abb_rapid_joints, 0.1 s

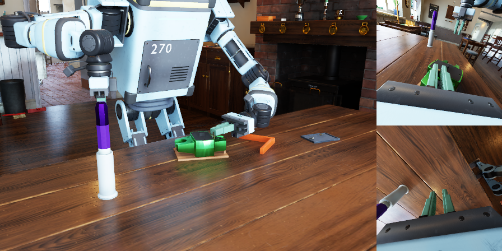R joints 86 77 -72 111 -97 85 -32, 417 -429 153, 0 0 -100, -90 43 0, 17. L joints 63 15 -66 66 138 -44 78, 504 -87 76, 2 -99 -10, -100 -2 0, 8. Torso joints 447. Base. Camera 1346 -773 405, -79 54 -28, 57 82 0
T_ROB_R: MoveAbsJ [86.3,77.5,-72.0,110.8,-97.4,85.3,-32.0], vmax, fine, tool0;
T_ROB_R: g_MoveTo 16.8;
T_ROB_L: MoveAbsJ [62.9,15.3,-65.7,65.6,138.5,-43.7,78.4], vmax, fine, tool0;
T_ROB_L: g_MoveTo 8.3;
Set_torso [447.4];
Set_base [0.0,0.0,0.0];

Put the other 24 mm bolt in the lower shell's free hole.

T_ROB_R: MoveAbsJ [86.3,77.4,-72.0,110.7,-97.4,85.4,-32.0], vmax, fine, tool0;
T_ROB_L: MoveAbsJ [63.2,15.2,-65.9,65.1,138.3,-43.9,78.6], vmax, fine, tool0;
T_ROB_L: g_MoveTo 0.1;
Set_base [0.0,-0.2,0.0];
